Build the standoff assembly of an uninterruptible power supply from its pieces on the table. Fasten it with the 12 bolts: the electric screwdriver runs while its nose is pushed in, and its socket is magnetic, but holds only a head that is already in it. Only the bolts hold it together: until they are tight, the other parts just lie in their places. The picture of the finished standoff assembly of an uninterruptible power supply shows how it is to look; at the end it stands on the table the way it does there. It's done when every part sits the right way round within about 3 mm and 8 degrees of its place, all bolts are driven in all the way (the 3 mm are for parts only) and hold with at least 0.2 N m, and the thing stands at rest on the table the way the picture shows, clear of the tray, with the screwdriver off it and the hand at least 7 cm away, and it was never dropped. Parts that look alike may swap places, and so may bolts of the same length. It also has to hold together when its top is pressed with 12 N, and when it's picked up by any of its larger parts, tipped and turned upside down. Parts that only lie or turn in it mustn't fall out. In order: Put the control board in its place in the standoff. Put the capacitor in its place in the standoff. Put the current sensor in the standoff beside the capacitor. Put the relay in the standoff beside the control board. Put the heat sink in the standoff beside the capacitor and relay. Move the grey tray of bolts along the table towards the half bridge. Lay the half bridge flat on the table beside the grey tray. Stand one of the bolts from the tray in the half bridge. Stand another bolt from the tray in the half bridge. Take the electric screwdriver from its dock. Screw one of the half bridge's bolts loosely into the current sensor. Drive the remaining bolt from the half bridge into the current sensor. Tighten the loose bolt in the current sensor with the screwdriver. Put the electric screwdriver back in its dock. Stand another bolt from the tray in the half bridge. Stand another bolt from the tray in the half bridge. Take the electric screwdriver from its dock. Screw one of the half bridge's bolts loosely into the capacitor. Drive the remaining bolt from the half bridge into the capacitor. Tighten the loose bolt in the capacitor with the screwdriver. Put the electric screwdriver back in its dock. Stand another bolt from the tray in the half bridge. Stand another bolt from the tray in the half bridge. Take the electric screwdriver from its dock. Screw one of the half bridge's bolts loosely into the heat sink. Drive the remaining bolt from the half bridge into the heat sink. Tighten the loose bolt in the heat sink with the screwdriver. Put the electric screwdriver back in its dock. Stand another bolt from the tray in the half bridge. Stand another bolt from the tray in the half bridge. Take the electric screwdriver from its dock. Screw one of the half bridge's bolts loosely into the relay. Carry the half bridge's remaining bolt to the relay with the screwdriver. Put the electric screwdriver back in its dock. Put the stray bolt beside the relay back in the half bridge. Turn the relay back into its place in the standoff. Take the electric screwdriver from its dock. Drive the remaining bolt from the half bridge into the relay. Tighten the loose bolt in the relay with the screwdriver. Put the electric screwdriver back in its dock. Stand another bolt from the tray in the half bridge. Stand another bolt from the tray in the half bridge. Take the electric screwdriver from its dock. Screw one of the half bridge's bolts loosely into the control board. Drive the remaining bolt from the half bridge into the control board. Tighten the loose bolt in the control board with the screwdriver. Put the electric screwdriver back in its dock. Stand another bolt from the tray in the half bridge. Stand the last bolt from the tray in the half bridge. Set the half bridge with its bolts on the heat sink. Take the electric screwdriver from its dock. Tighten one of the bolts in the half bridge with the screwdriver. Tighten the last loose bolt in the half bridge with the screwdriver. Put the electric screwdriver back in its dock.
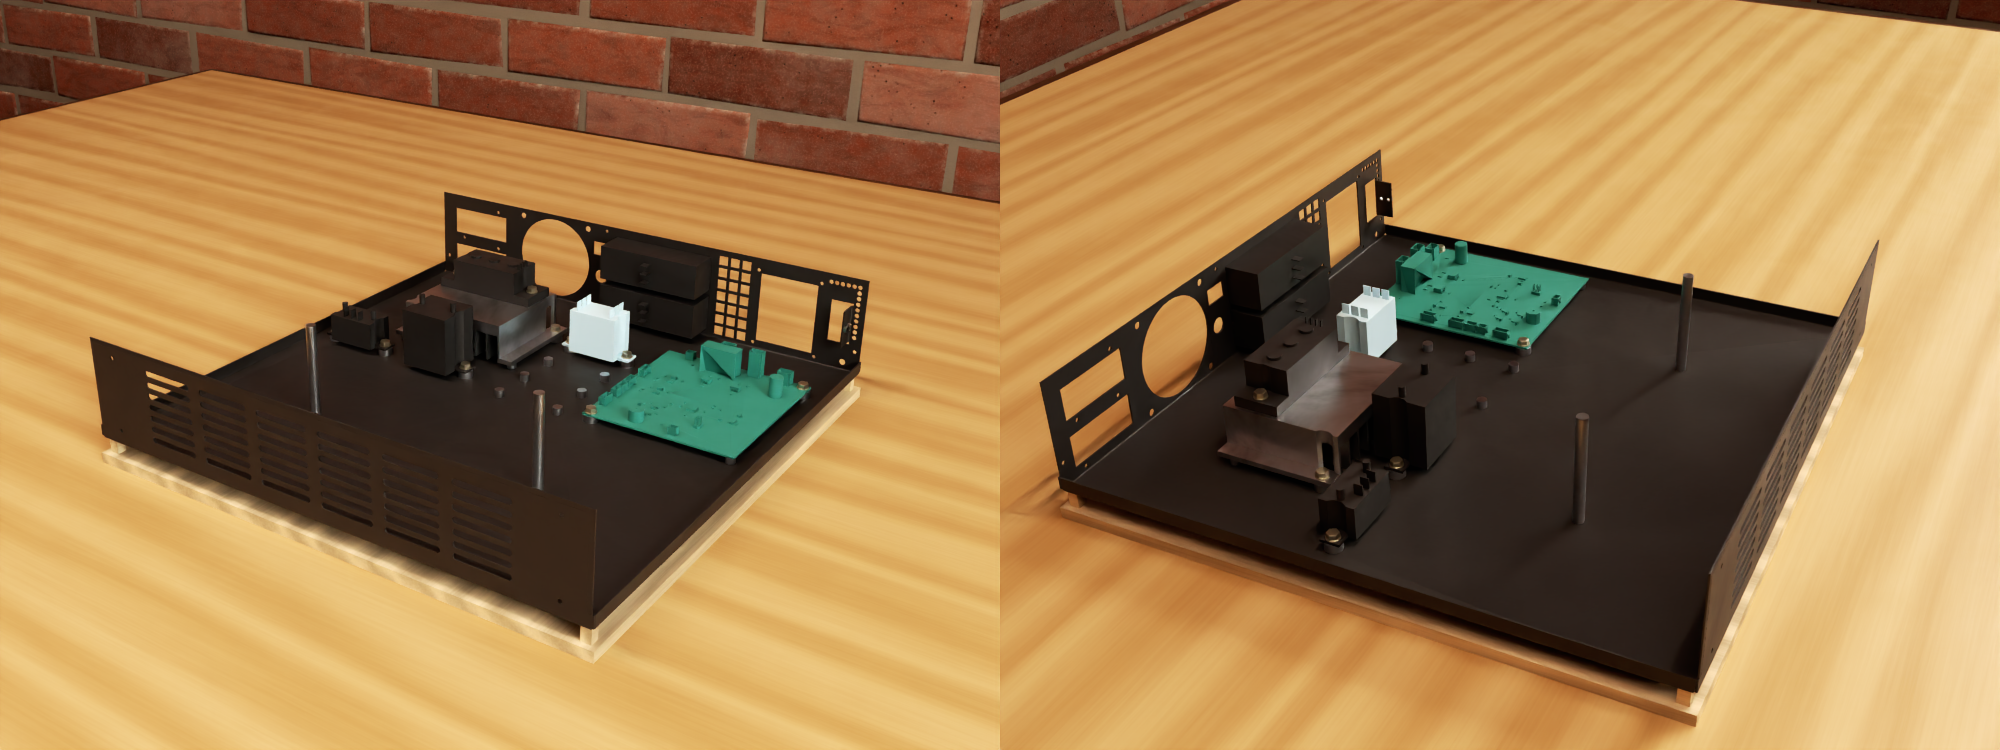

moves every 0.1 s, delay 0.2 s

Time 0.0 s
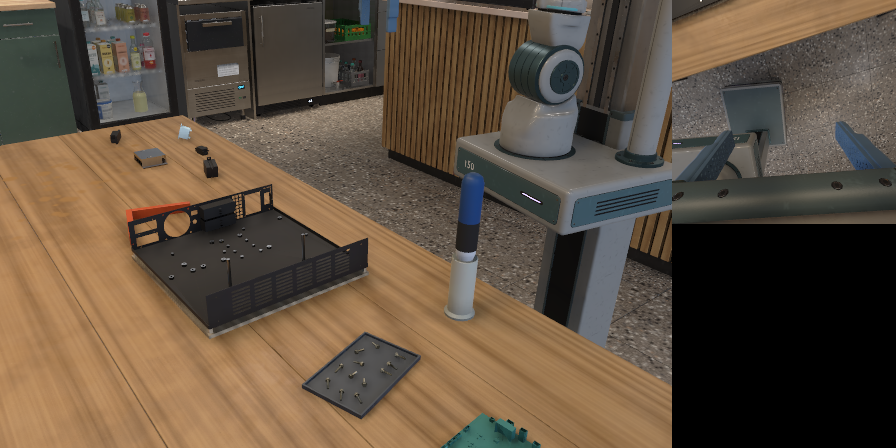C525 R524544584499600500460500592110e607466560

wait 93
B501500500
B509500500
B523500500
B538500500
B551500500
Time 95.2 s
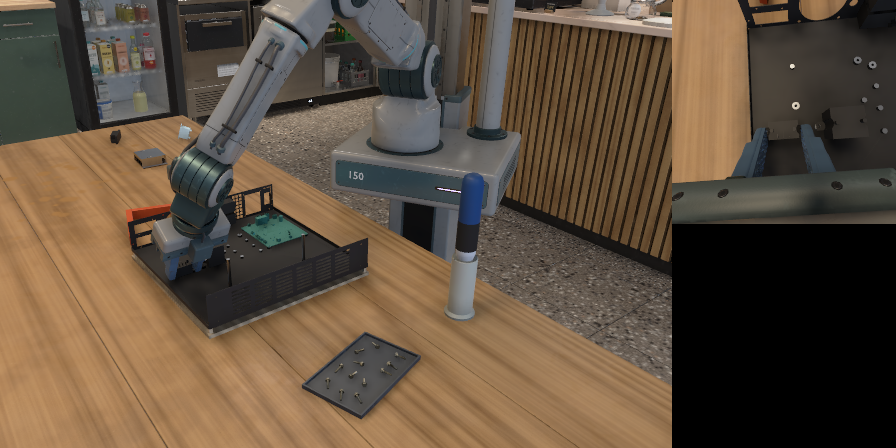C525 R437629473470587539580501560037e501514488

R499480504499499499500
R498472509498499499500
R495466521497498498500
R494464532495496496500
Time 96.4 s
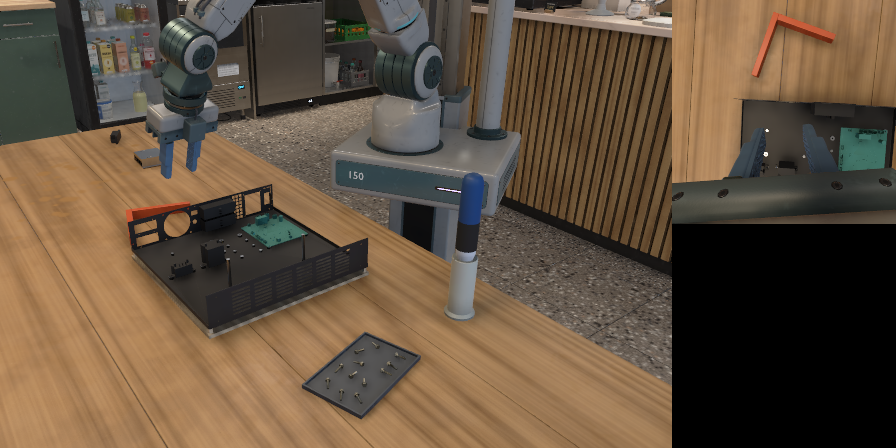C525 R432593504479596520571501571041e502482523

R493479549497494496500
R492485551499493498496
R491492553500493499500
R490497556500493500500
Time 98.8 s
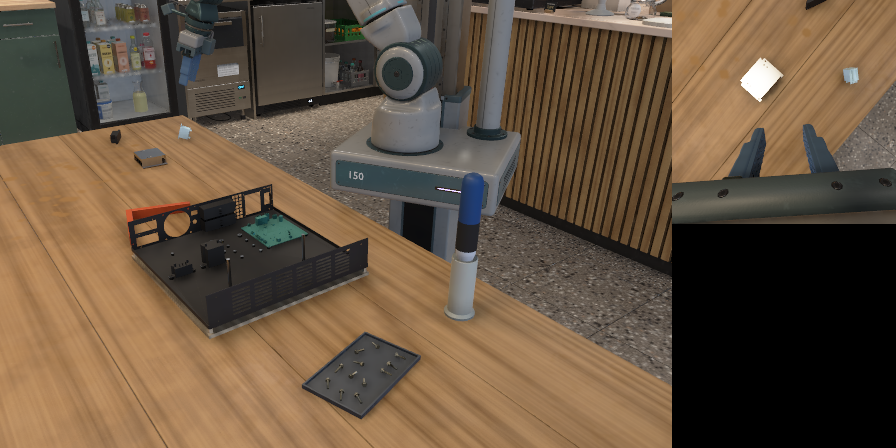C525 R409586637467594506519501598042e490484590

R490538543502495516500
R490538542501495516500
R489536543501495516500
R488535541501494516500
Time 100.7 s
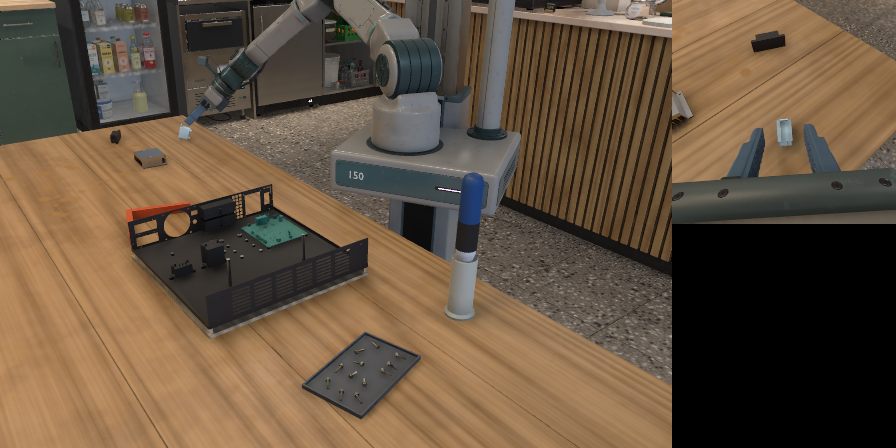C525 R397622677427568500501500600043e505531646

R496512501500500500496
R496513500
R497512500500501500500
R499509499
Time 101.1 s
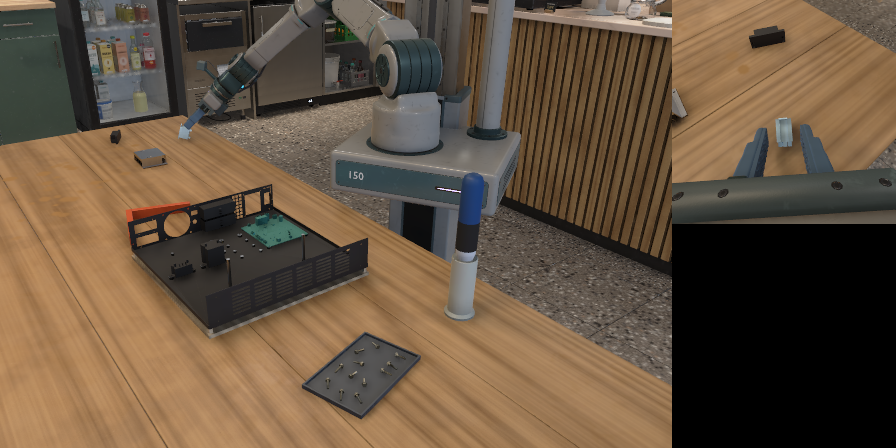C525 R396625677427568500501500600035e504534646

R500505500
hold
hold
R500500500
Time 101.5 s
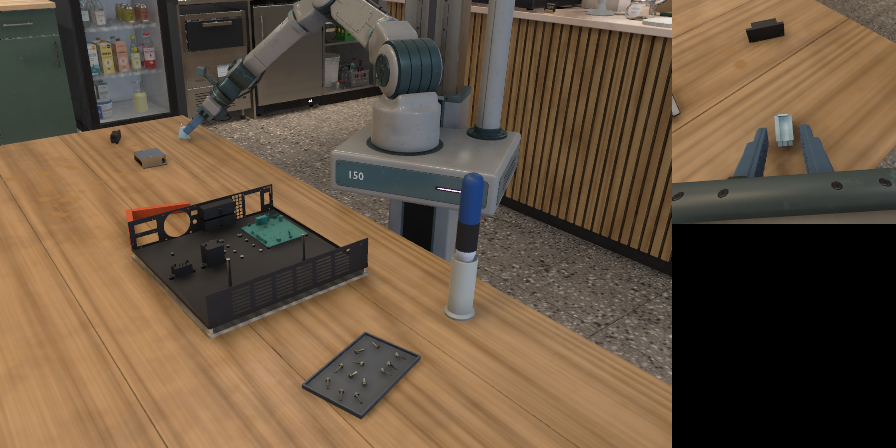C525 R396629677427568501501500600035e503537647

hold
R500500500500500500466
hold
hold
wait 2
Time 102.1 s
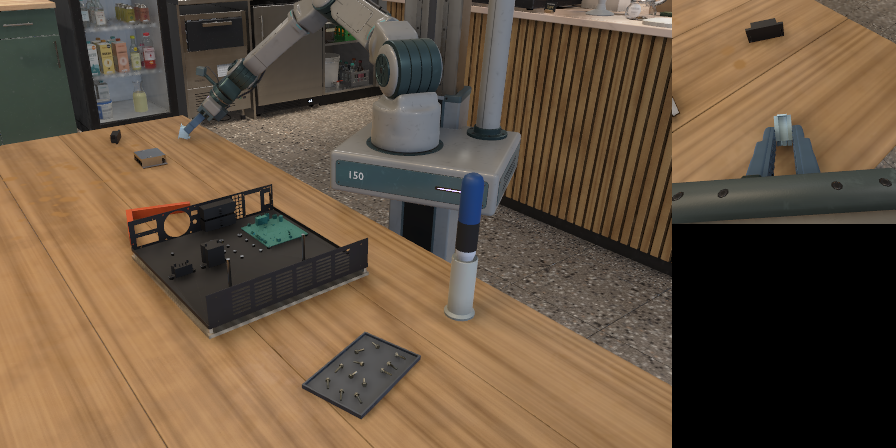C525 R396629677427568501501500600018e503537647

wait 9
R500498500
R500492500
R502483497500499499500
R504473489500499497500
R507466479500498494500
R509461470501497491500
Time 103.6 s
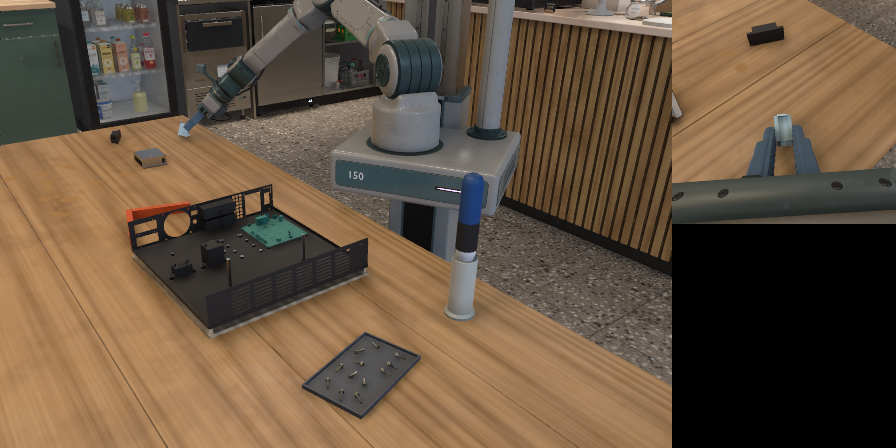C525 R396626677427568501501500600018e503534646

R510459464501496489500
R511459462500496488500
R512459462500496487500
R513458462500496487500
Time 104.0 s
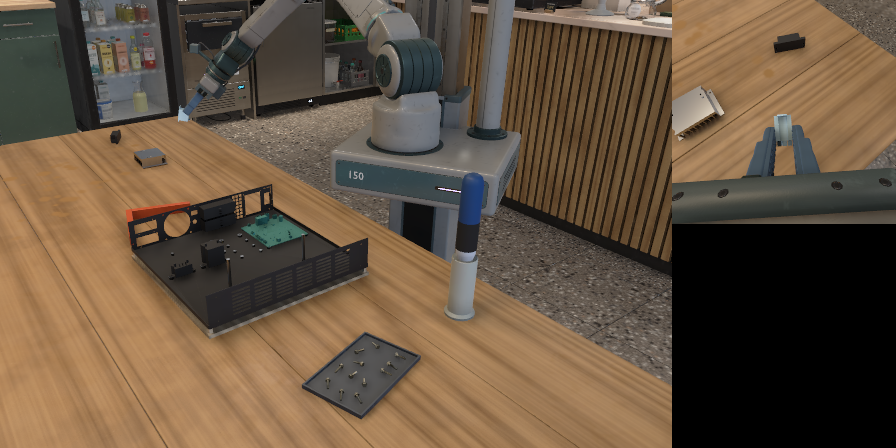C525 R399611666435576499497499600018e501514635

R513457461501495487500
R513459460501495487500
R514465458502495487500
R515473454502495486500
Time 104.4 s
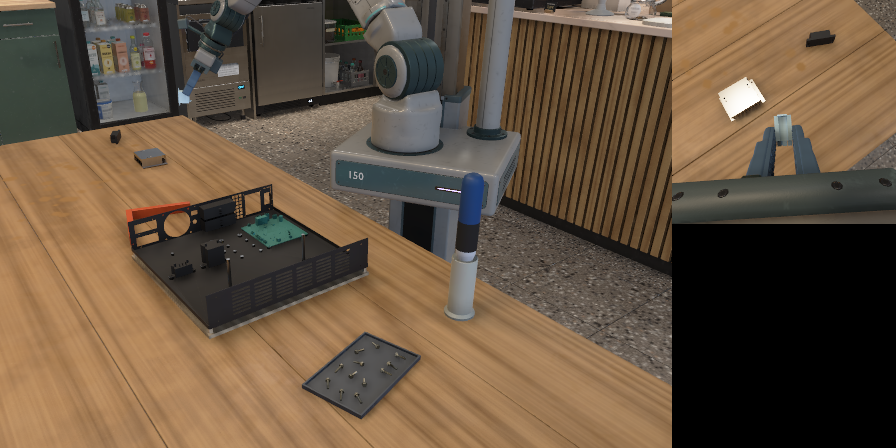C525 R403596653447584496493500600018e497494616

R516482450502495485500
R516490447502495483500
R516497445503494482500
R517501444504494482500
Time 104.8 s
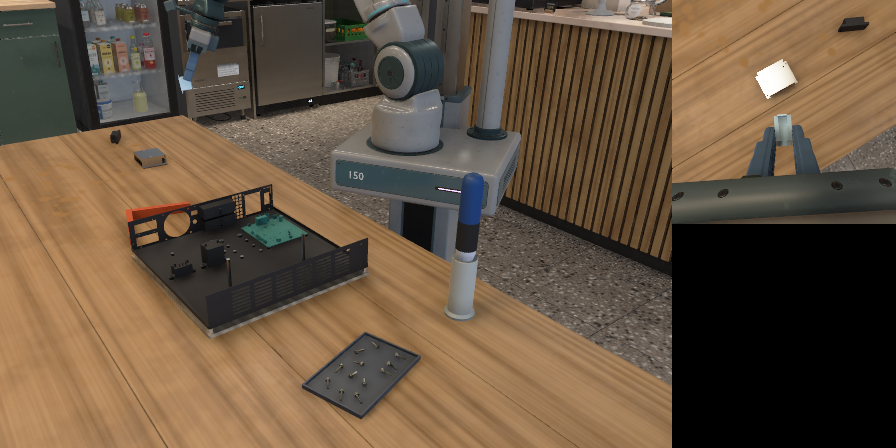C525 R410582632465594495485499599018e497484598

R518503444504494483500
R519501444504494483500
R519500445504494482500
R518498445505494482500
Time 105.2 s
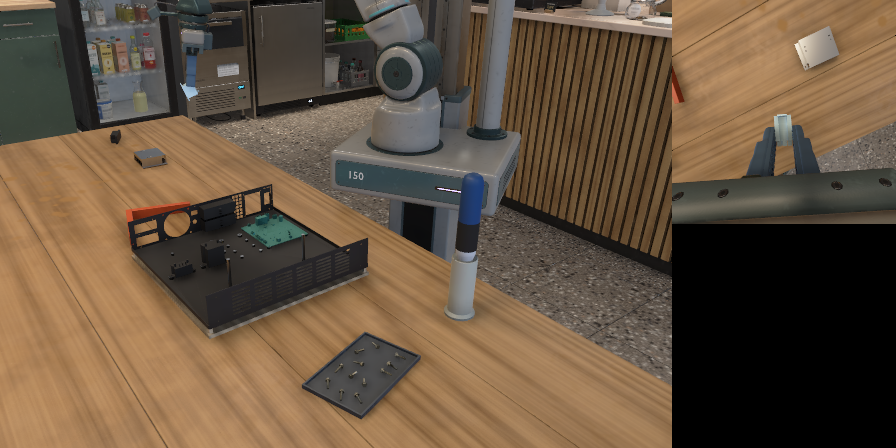C525 R417581610489599498477499597018e495480584

R517498444505494483500
R517498443506493483500
R518499443506494483500e487506479
R519499444506494483500
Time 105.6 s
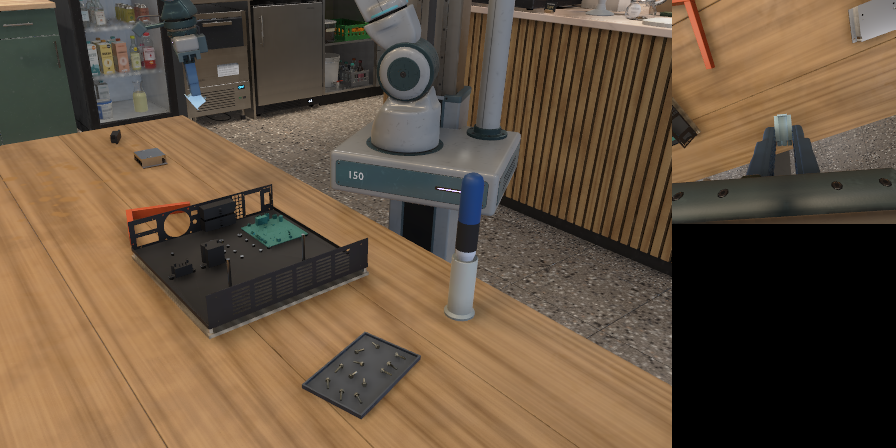C525 R424581587512599505469499595018e492479573

R519499445506494484500
R518499445507494484500
R517501446507494484500
R516506450507494485500
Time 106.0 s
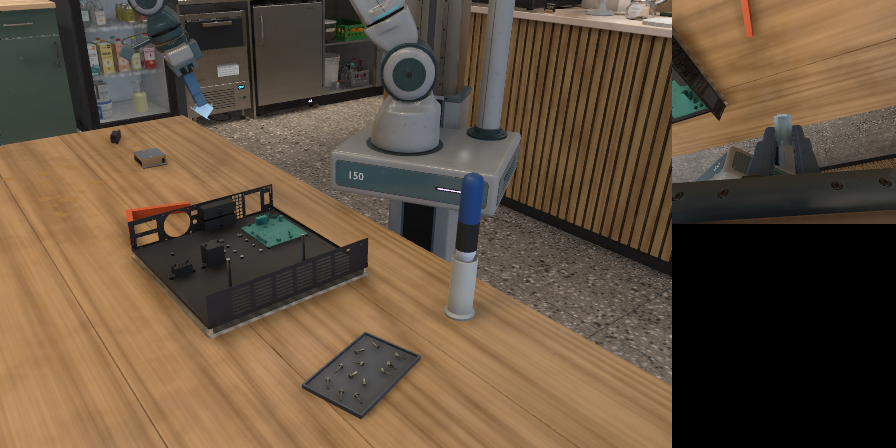C525 R431581567532594514461499592018e487482564

R516513453507495486500
R515523455507495488500
R513531457506496489500
R512536460506496489500
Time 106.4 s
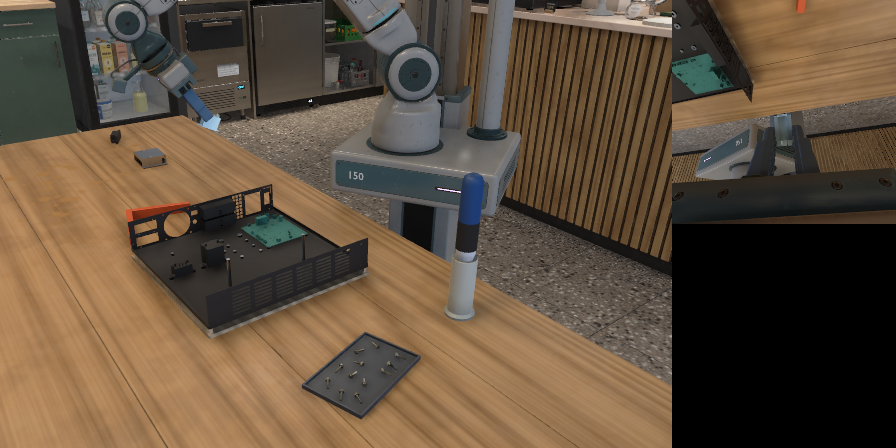C525 R438583543551581529452499588018e478489553

R512538462506496489500e472540471
R512540462506496490500
R512541462506496490500
R512541462506496490500
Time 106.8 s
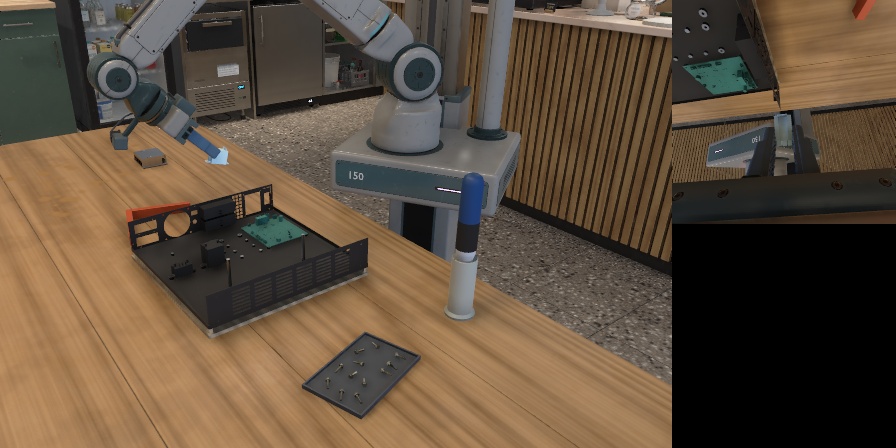C525 R443597526561569539447499585018e467503540

R511539465506496491500
R508536474505497493500
R505531484503498496500
R502522493501499498500
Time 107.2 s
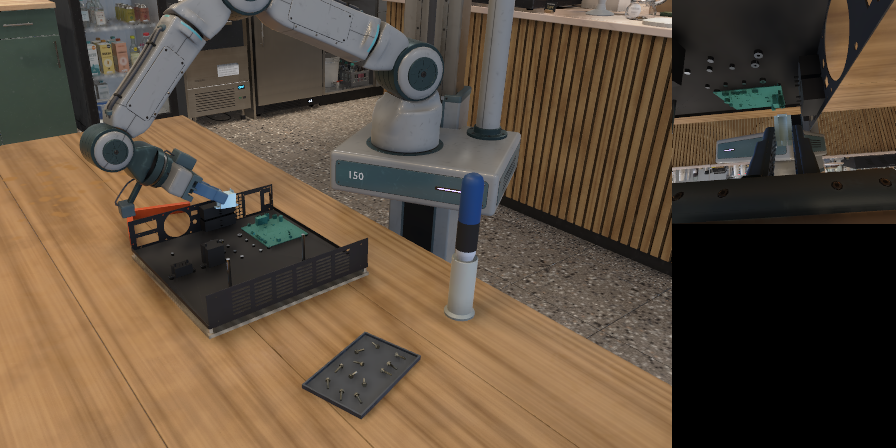C525 R448613511567556548442499581018e460523526

R500513498
R499506500500500500500
hold
hold
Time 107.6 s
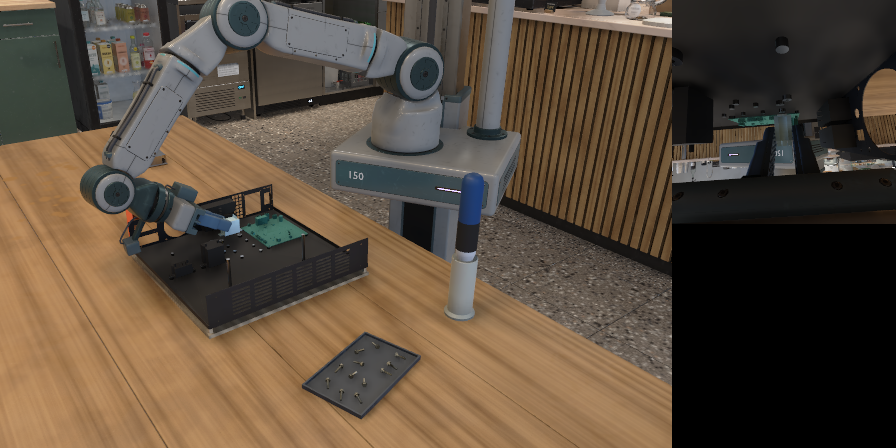C525 R449623507568552551440499580018e458534520

hold
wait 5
R501501500
R501502499
R501504499500499500500
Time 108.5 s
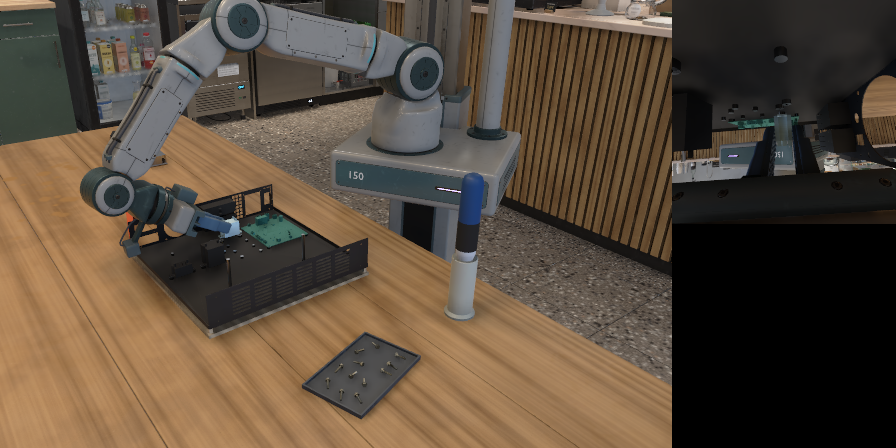C525 R449623507568552551440499580018e458535520

R501505499
R501504500
R500503500
hold
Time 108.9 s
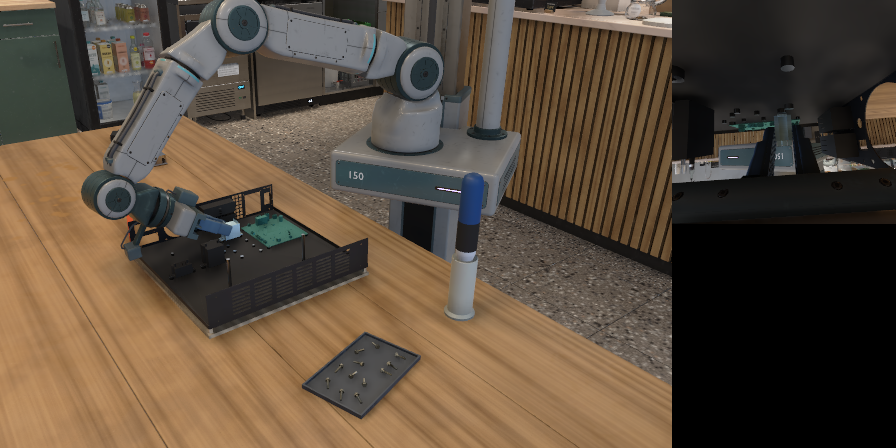C525 R450625506568552552440499580018e458535520

hold
R500503500
hold
hold
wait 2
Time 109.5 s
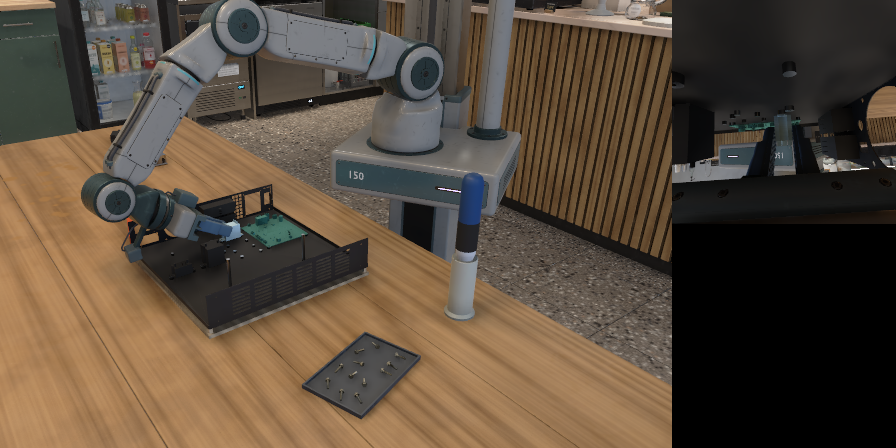C525 R450625506568551552440499580018e457536519

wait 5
R500502500
hold
R500501500
R499501499499501501500
R499502499
hold
R500503500
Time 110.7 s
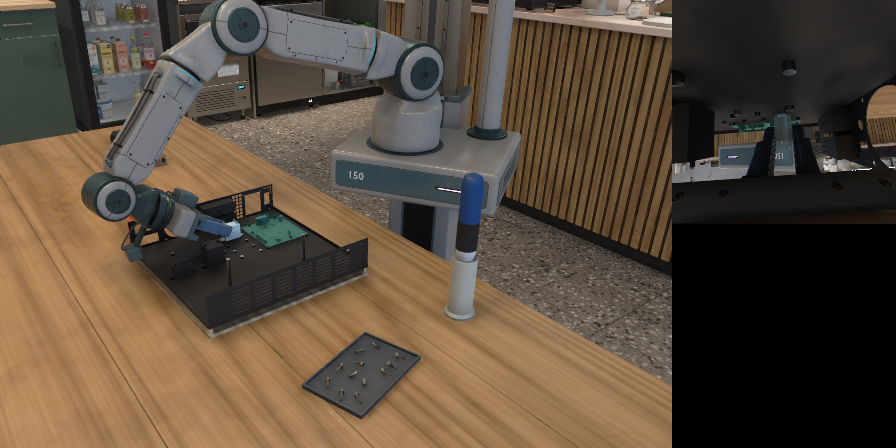C525 R450625506568551552440499580018e458536519

hold
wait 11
R500502500
R500501500
R500501500499500501515
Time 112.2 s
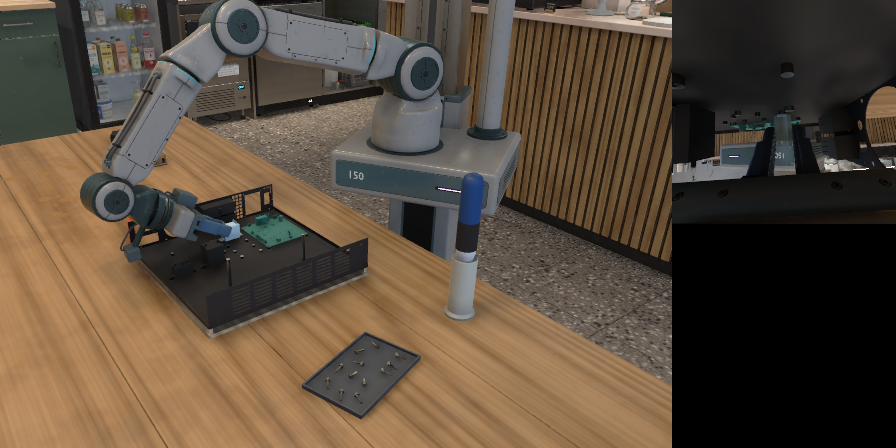C525 R449625506569551552440499580018e457537519

R500500500499500501506
hold
R500500500500500500500
hold
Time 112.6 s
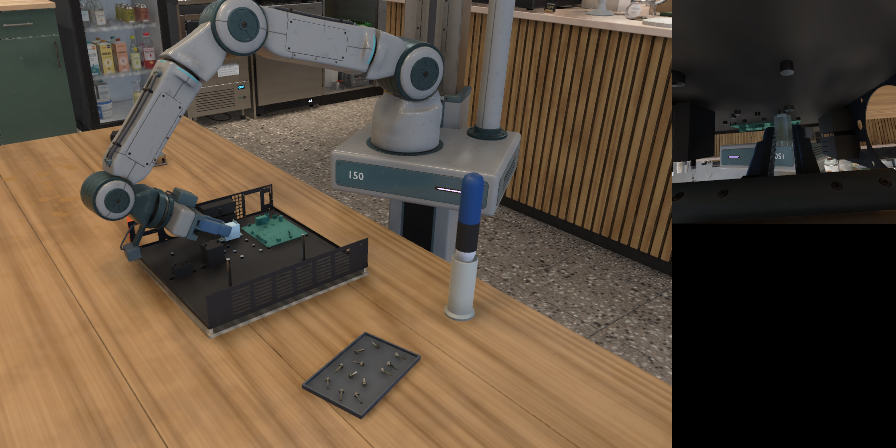C525 R449625506568552551440499580018e457536520

hold
hold
hold
hold
